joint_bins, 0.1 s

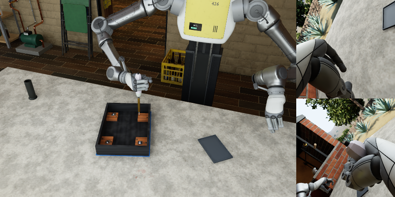R joints 21 67 -61 111 24 33 116, 497 -163 233, -25 97 6, 97 25 4, 0, tips 23 66 114, 22 45 69, 6 44 69, -11 40 64. L joints 6 52 -26 127 11 -77 28, 539 392 125, 11 38 -92, -98 20 -3, 13, tips 16 -30 122, 18 -71 124, 7 -47 80, -11 -44 72. Torso joints 756. Base. Camera 1455 127 863, -77 -25 -59, -32 95 0

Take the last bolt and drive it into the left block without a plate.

128 128 128 127 128 128 128 0 128 128 128 128 128 128 128 128 128 128 128 128 128 128 128 128 128 128 128 31 128 128 128 128 128 128 128 128 128 128 128 128 128 128 128 128
